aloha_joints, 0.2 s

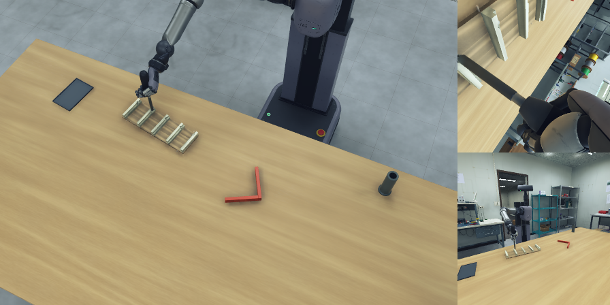R joints 113 63 39 67 -30 -2 -115, 654 -487 140, 63 -63 -45, 67 74 -9, 0, tips 12 39 100, 19 39 104, 4 29 98, -9 33 66. Torso joints 697. Base. Camera 1544 316 1552, -48 -23 -85, -42 91 -1
[1.967, 1.093, 0.680, 1.175, -0.527, -0.029, -2.005, 0.00, 0.012, 0.039, 0.100, 0.019, 0.039, 0.104, 0.004, 0.029, 0.098, -0.009, 0.033, 0.066, 0.697, 0.000, 0.000, 0.000]

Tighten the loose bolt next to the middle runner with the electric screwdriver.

[1.989, 1.090, 0.659, 1.178, -0.526, -0.033, -1.999, 0.00, 0.015, 0.056, 0.093, 0.013, 0.019, 0.091, 0.003, 0.027, 0.096, -0.008, 0.033, 0.055, 0.697, 0.000, 0.000, 0.000]
